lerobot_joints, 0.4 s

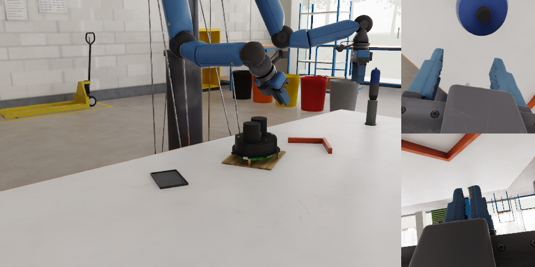R joints -3 7 85 45 -89 94, 480 -35 172, -1 71 -70, -100 -1 1, 11. L joints 36 17 88 0 -105 9, 451 482 194, 0 0 -100, 71 -71 0, 64. Torso joints 804. Base. Camera 1280 -1046 389, -75 61 -25, 63 77 -1
{"right_j1.pos": -3.2, "right_j2.pos": 7.1, "right_j3.pos": 85.2, "right_j4.pos": 45.0, "right_j5.pos": -89.5, "right_j6.pos": 93.9, "right_grip.pos": 11, "left_j1.pos": 35.6, "left_j2.pos": 17.0, "left_j3.pos": 87.9, "left_j4.pos": 0.0, "left_j5.pos": -105.1, "left_j6.pos": 9.5, "left_grip.pos": 68, "t1.pos": 804.4, "forward.pos": 0.0, "left.pos": 0.0, "turn_left.pos": 0.0}

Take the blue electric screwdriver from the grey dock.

{"right_j1.pos": -3.2, "right_j2.pos": 7.1, "right_j3.pos": 85.2, "right_j4.pos": 45.0, "right_j5.pos": -89.4, "right_j6.pos": 93.9, "right_grip.pos": 11, "left_j1.pos": 35.8, "left_j2.pos": 18.6, "left_j3.pos": 85.0, "left_j4.pos": 0.0, "left_j5.pos": -103.9, "left_j6.pos": 9.2, "left_grip.pos": 68, "t1.pos": 804.4, "forward.pos": 0.0, "left.pos": 0.1, "turn_left.pos": 0.0}
